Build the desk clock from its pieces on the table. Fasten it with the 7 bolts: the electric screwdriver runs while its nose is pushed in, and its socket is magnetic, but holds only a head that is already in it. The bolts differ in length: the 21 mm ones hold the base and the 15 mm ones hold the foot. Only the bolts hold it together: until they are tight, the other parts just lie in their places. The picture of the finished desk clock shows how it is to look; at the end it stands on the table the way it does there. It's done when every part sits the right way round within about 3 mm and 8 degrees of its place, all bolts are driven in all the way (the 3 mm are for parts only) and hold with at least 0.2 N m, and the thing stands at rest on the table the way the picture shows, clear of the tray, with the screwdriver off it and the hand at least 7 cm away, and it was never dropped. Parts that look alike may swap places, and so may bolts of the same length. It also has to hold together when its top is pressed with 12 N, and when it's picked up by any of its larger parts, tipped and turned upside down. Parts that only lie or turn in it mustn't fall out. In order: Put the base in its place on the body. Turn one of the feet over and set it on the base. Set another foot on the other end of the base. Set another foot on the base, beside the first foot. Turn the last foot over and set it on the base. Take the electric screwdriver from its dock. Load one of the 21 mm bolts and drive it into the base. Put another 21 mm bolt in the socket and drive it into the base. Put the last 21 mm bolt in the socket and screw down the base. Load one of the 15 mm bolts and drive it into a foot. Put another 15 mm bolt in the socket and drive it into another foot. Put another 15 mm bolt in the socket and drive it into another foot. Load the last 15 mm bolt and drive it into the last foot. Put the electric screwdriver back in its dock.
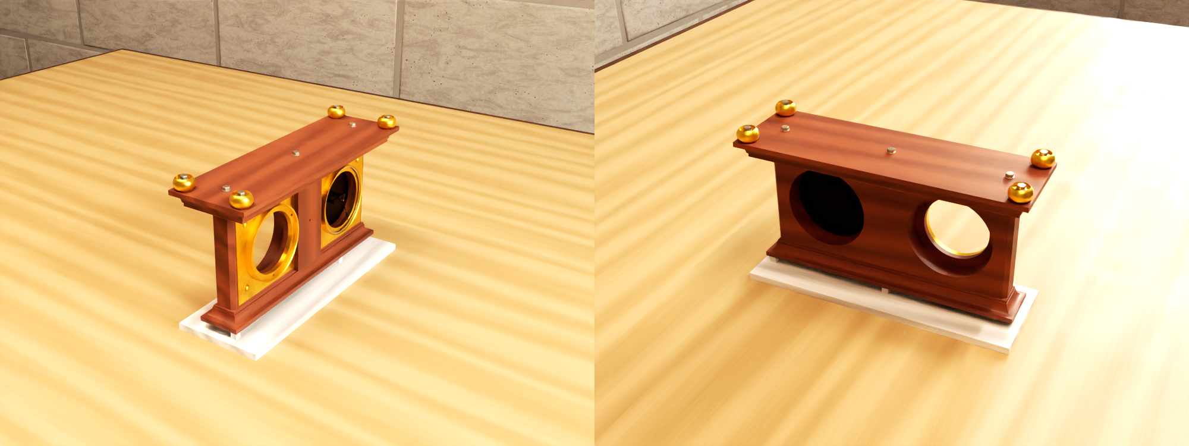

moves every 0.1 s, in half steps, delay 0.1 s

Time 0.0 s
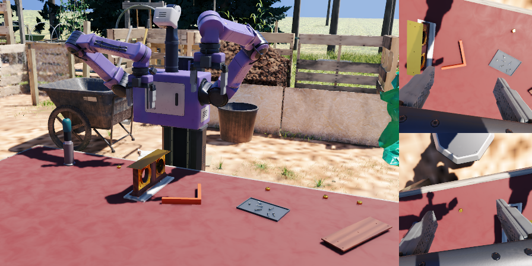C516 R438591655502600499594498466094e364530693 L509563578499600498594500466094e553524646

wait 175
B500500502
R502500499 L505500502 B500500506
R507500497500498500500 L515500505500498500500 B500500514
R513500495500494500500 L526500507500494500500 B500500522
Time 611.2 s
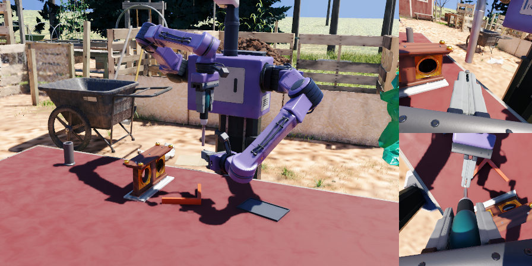C516 R506577579499600498440498420035e450519643 L505615581446512584584500554002e589559572

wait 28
R500498500
R502500499
R504502495
R506504494
R506506494
R505508497
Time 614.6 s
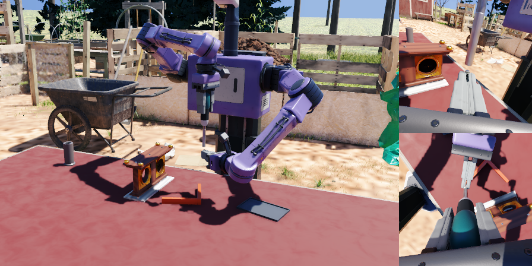C516 R507578579499600498440498420035e451519642 L505615581446512584584500554002e589559572

R502508499
R501508502
R501508502
R501508502
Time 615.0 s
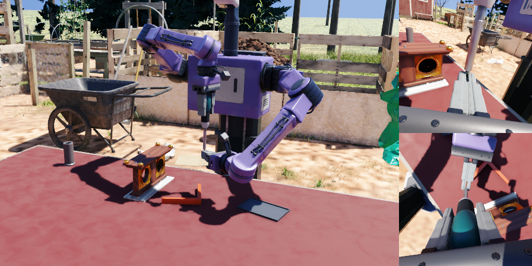C516 R507580578499600498440498420035e451520642 L505615581446512584584500554002e589559572

R501506502
R503506501
R500508500
R500510500
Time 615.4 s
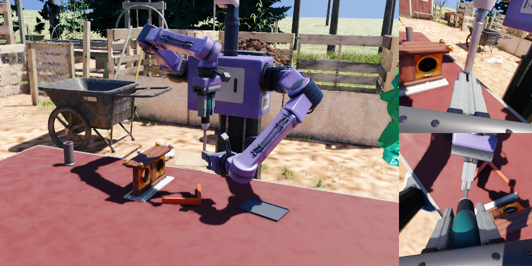C516 R507581578498600498440498420035e451520642 L505616581446513584584500554002e588559572

R498510501
R498510501
hold
R501500502
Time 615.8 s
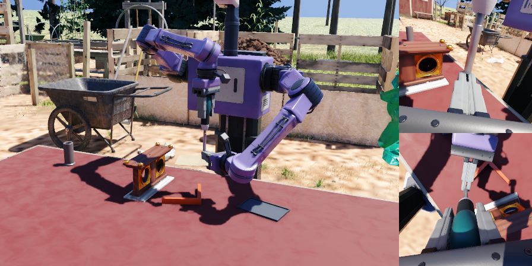C516 R507582578499600498440498420035e451521641 L505616581446513583584500554002e588559572

R500496500
R500496500 L500496500501500502507
R500498500 L500496500502500499507
hold
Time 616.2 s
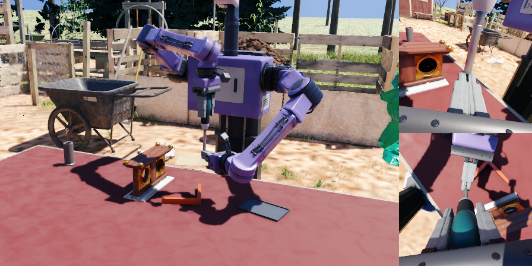C516 R507581578499600498440498420035e451521641 L505616581446512584584501554002e588559572

L499498503500500500500
R500500500
R500500500
hold
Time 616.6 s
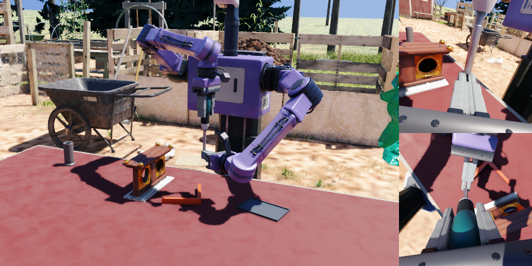C516 R507581578499600499440498420035e451521641 L505615581446513584584500554002e588559572

hold
hold
hold
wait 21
L500498500500500500514
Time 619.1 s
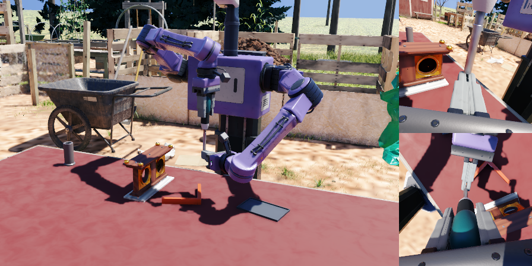C516 R507581578499600499440498420035e451521641 L505616581446513584584500554002e588559572

R500498500 L500498500500500500509
hold
hold
hold
hold
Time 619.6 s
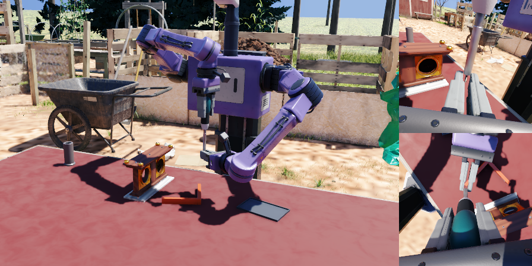C516 R507581578499600498440498420035e451521641 L505615581446512584584500554011e588559572

hold
hold
hold
hold
hold
hold
hold
hold
L501500502
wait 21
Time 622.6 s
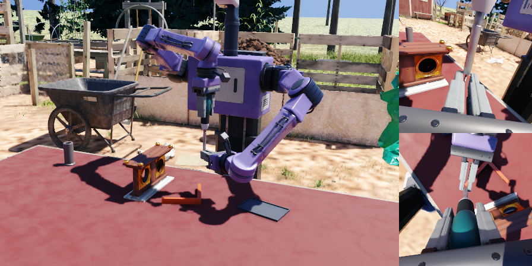C516 R507581578499600498440498420035e451521641 L505615581446512584584500554011e589559572

hold
hold
hold
hold
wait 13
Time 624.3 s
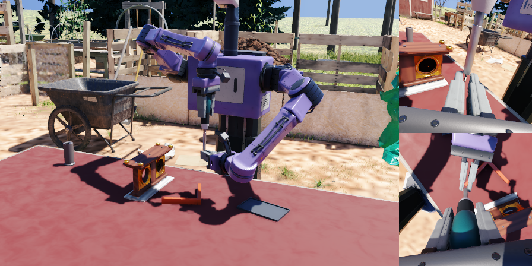C516 R507581578499600498440498420035e451521641 L505615581446512584584500554011e589559572

hold
hold
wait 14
R501496502 L500500500
R501490502 L503500496
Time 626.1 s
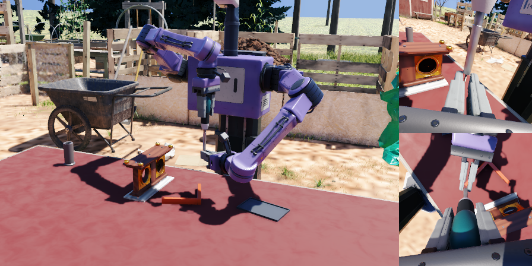C516 R507581578499600498440498420035e451521641 L505615581446512584584500554011e589559572

R498484501 L507498492
R489476497 L520496482
R476472493 L534494475
R451472485 L553490467
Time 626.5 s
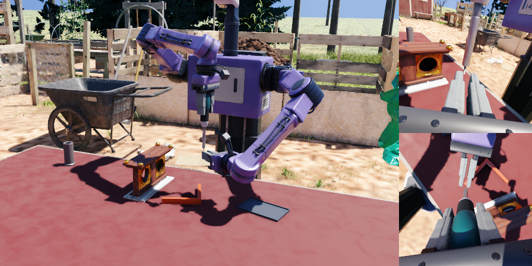C516 R506578578499600498440498420035e451520642 L508615579446512584584500554011e589559572

R430476479 L569488463
R410484475 L583486460
R398492475 L589484464e552500509
R393496473e467506515 L583484469
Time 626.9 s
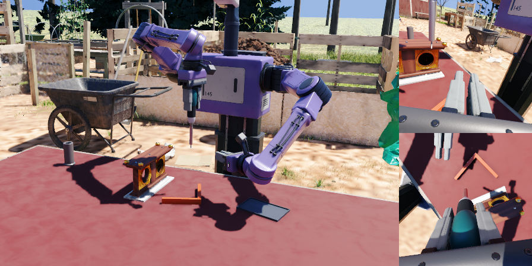C516 R493574574499600498440498420035e447519644 L520613572446513583584501554011e596558573

R389498471 L572486473e538502507
R389500471 L551494482
R387496467 L533492485
R388500469 L515496494
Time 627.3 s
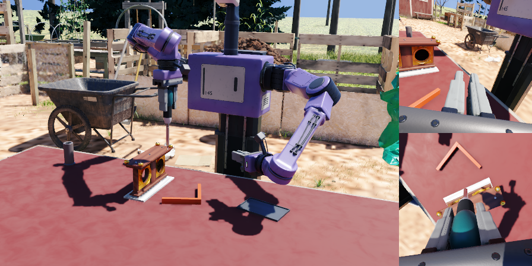C516 R473574568499600498440498420035e441520646 L533611567446513583584500554011e604558574

R389498471 L506498499
R395498470
R401498471
R419500475
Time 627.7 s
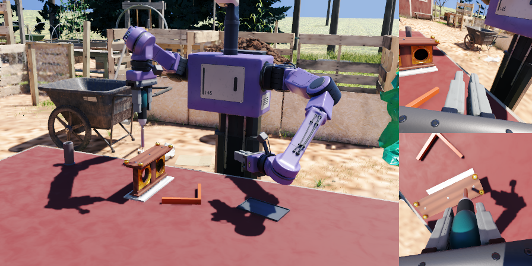C516 R453574563499600499440499420035e439523646 L534610567446512583584500554011e604558575

R436502482e510524485
R463506490
R480506497
R493506499
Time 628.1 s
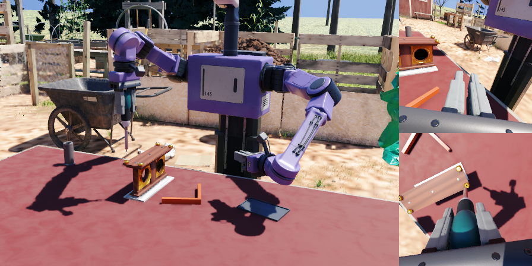C516 R442575560499600499440498420035e440527643 L534611567446512584584500554011e605559575

R496508500
R500506500
hold
R503500501
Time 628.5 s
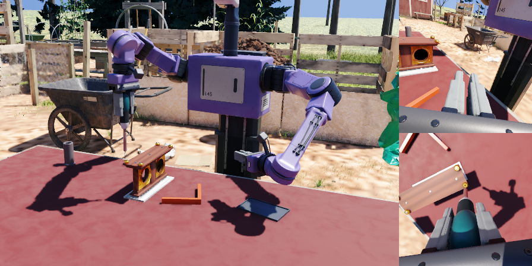C516 R441577559499600499440498420035e440528643 L534610567446512584584500554011e605559575

hold
hold
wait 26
R500500500
R502504499
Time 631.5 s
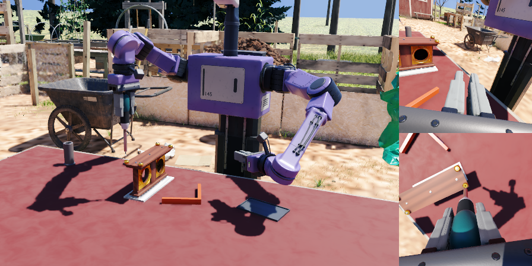C516 R441577559499600498440498420035e440528643 L534610567446512584584500554011e605559575

R504508498
R504510498
R504510498
R502508499
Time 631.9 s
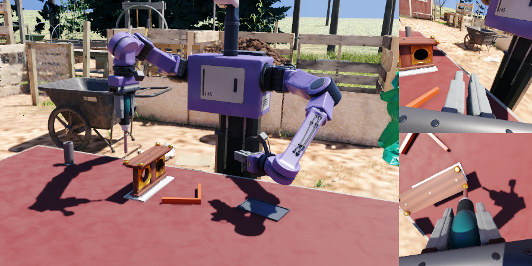C516 R442579559499600499440498420035e440529643 L534610567446512584584500554011e605559575

R502506499
R500506500
R500506500
R501504502
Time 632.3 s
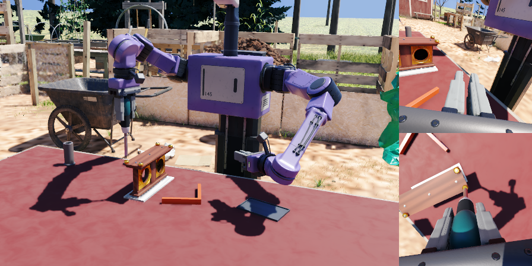C516 R442580559499600498440498420035e440530642 L534610567446512584584500554011e605559575

R501504502
R499504503
R498504501
R498504501
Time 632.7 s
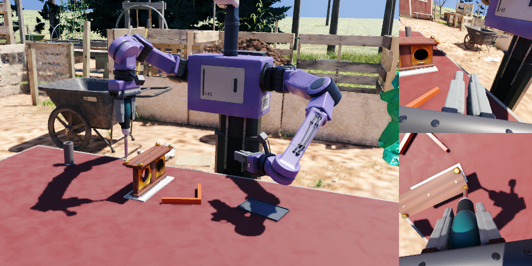C516 R442582559499600498440498420035e439530642 L534610567446512584584500554011e605559575

R498506501
hold
R498506501
R498506501
hold
R498506501
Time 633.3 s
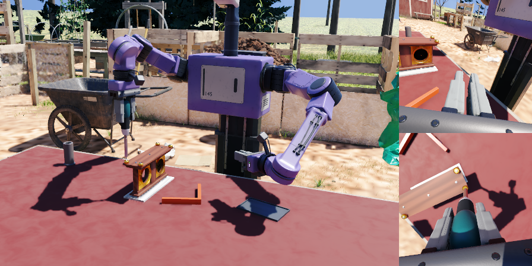C516 R442582559499600498440498420035e439530643 L534610567446512584584500554011e605559575

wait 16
R498508501
hold
hold
hold
R498508501
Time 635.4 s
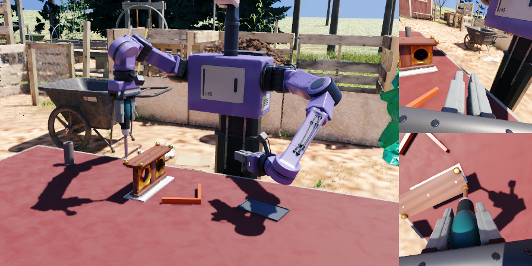C516 R442582559499600498440498420035e438530643 L534610567446512584584500554011e605559575

hold
R498508501
hold
hold
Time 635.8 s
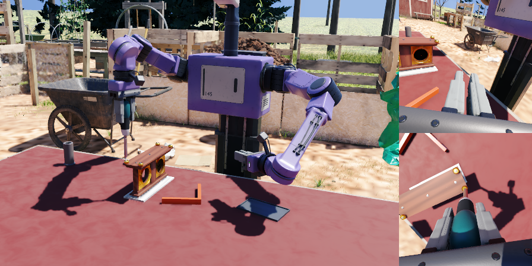C516 R441582559498600497440497420035e438530643 L534610567446512584584500554011e605559575

hold
hold
hold
R502508499
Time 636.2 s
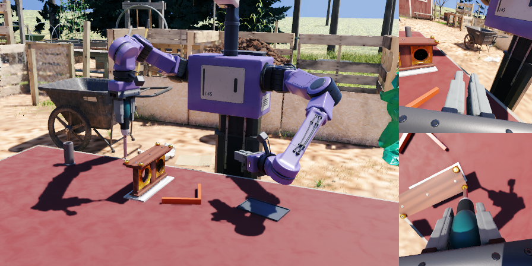C516 R441582559498600498440497420035e439530643 L534610567447512584584500554011e605559575

hold
hold
hold
hold
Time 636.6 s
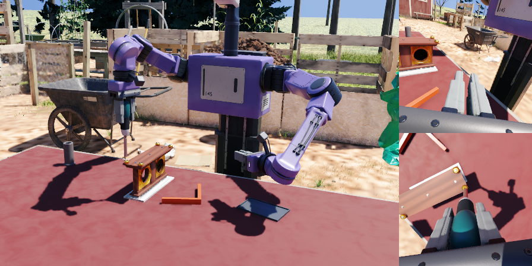C516 R441582559498600498440497420035e439530643 L534610567446512584584500554011e605559575

hold
hold
hold
L499500498
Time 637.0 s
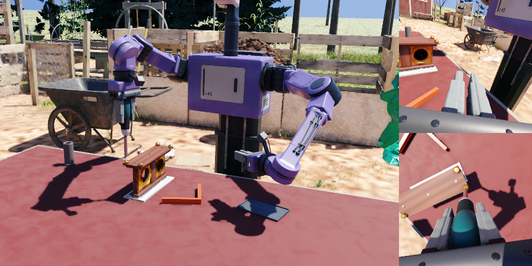C516 R442582559498600498440498420035e439530642 L534610567446512584584501554011e605559575

hold
hold
hold
hold
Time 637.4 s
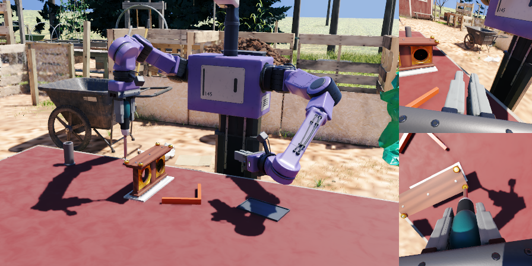C516 R442582559498600499440498420035e439530642 L534610567446512584584500554011e605559575

hold
hold
hold
hold
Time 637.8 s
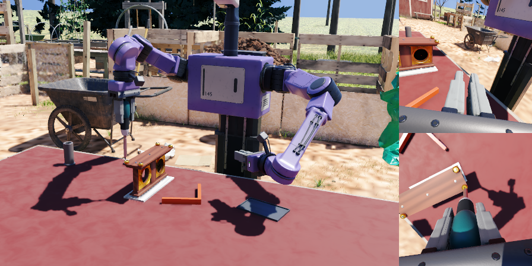C516 R441582559498600499440498420035e439530642 L534610567446512584584500554011e605559575

hold
hold
hold
hold
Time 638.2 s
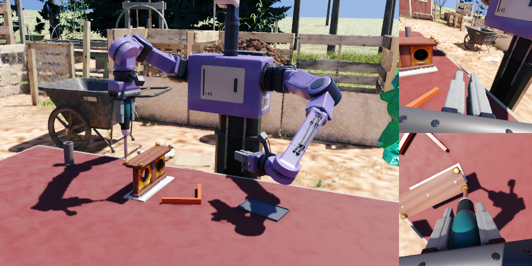C516 R442582559499600498440497420035e439530643 L534610567446512584584500554011e605559575

hold
hold
hold
hold
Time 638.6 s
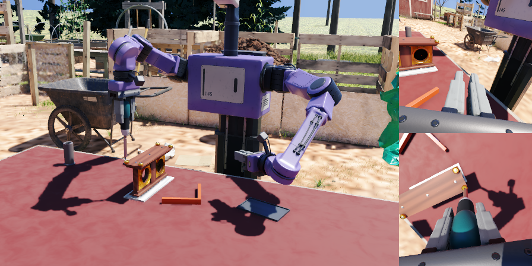C516 R441582559498600498440497420035e439530643 L534610567446512584584500554011e605559575

R502506499
R502502499
R502496499
R499488498
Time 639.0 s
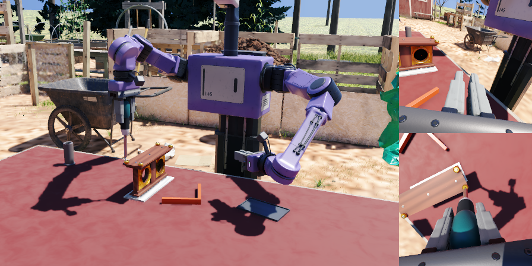C516 R442582559498600499440498420035e439530642 L534610567446512584584500554011e605559575

R500484500
R500480500
R502480504
R502482504
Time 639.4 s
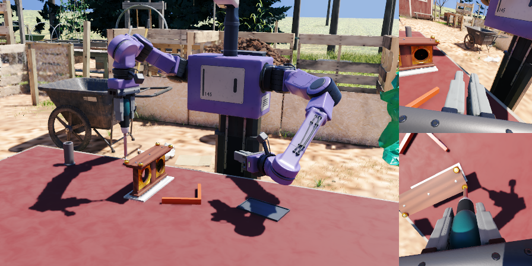C516 R441580559499600499440498420035e440530642 L534610567447512584584500554011e605559575

R501484502
R501486502
R501490502
hold
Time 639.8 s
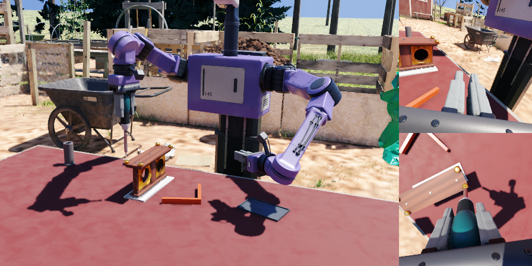C516 R442577559499600498440498420035e440528643 L534610567446512584584500554011e605559575

hold
hold
hold
hold
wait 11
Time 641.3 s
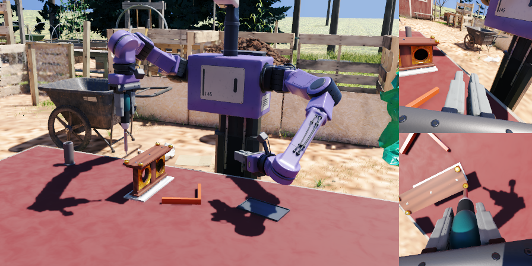C516 R442577559499600498440498420035e440528643 L534610567446512584584500554011e605559575

hold
hold
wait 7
R500500500
R502504499
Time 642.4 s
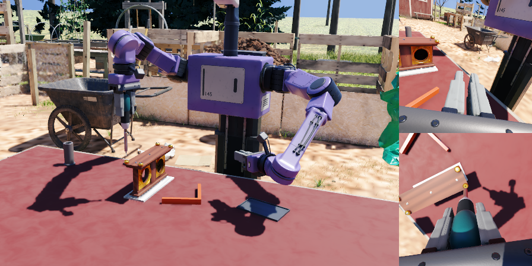C516 R442577559499600498440498420035e440528643 L534610567446512584584500554011e605559575

R502508499
R502510499
R500510500
R500510500
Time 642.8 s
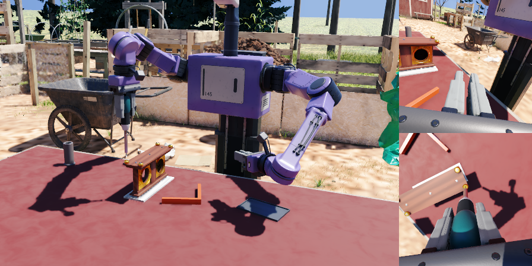C516 R442578559499600499440498420035e440529642 L534610567446512584584500554011e605559575

R500508500
R500508500
R501506502
R501506502
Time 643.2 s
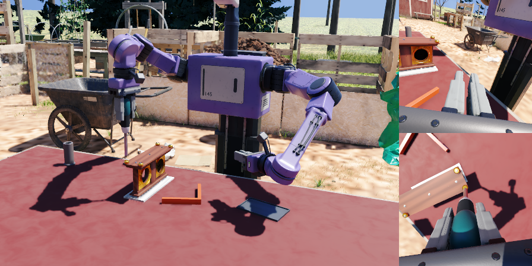C516 R442580559499600498440498420035e440530642 L534610567446512584584500554011e605559575

R501506502
hold
R500504500
R498504501
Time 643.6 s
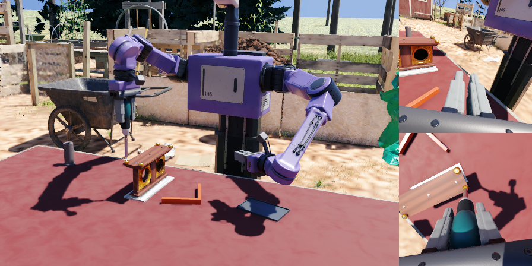C516 R442582559499600499440498420035e439530642 L534610567446512584584500554011e605559575

R498504501
hold
R499500503
hold
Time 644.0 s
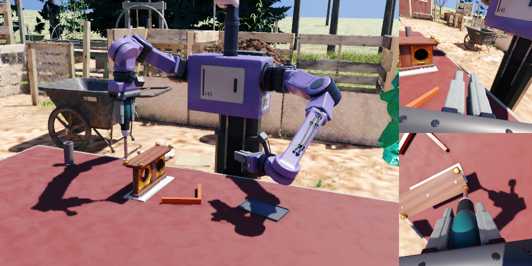C516 R442583559499600498440498420035e439531642 L534610567446512584584500554011e605559575

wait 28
R501498502
hold
hold
hold
hold
hold
hold
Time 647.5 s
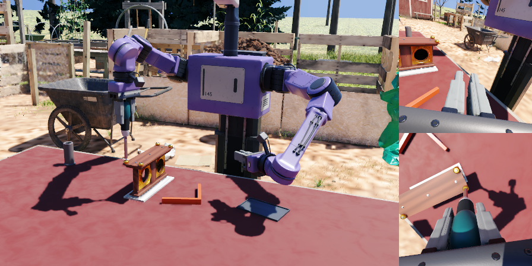C516 R442583559499600498440498420035e438531643 L534610567446512584584500554011e605559575

R501498502
hold
hold
R500502500
R500508500
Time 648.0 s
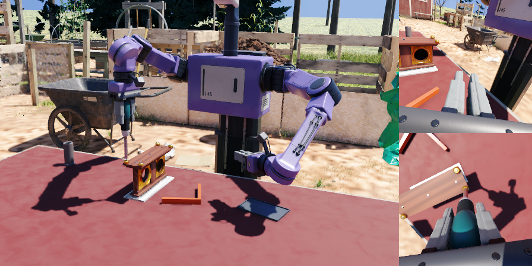C516 R442583559499600498440498420035e438530643 L534610567446512584584500554011e605559575

R501512502
R501510502
R500512500
R498510501
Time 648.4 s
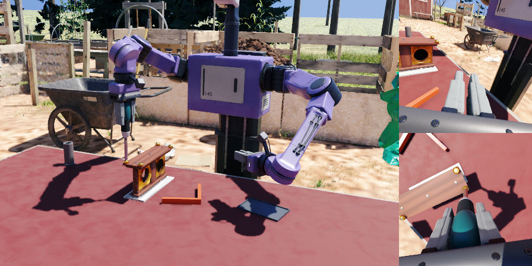C516 R442584559498600498440497420035e438531643 L534610567446512584584500554011e605559575

hold
hold
R500508500
R500510500
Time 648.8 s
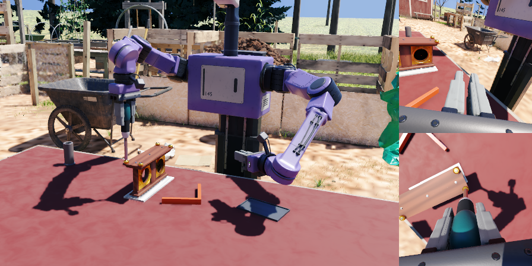C516 R442584559499600498440498420035e438531643 L534610567446512584584500554011e605559575

hold
hold
R498510501
hold
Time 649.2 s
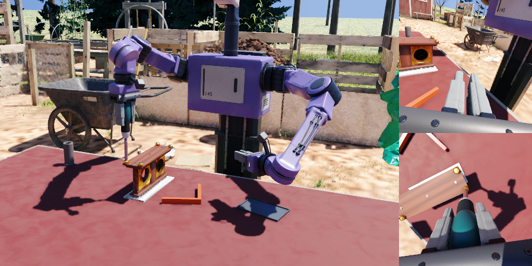C516 R442585559498600498440497420035e438531643 L534610567446512584584500554011e605559575

R497510499
hold
R499510498
hold
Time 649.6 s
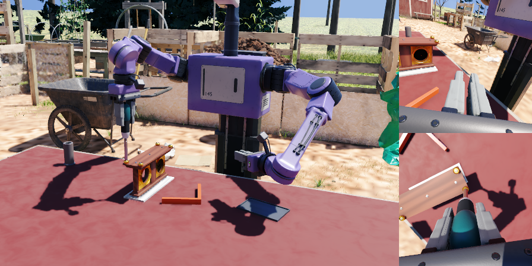C516 R442585559499600498440498420035e438531643 L534610567446512584584500554011e605559575

hold
R500510500
hold
R500510500
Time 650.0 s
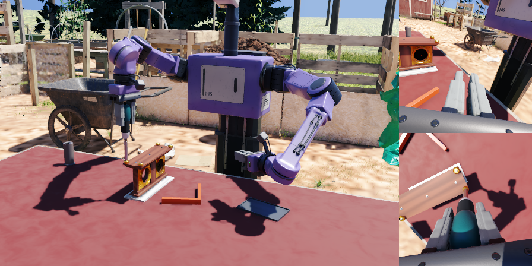C516 R442585559498600498440498420035e438531643 L534610567446512584584500554011e605559575

R500510500
hold
hold
R498510501
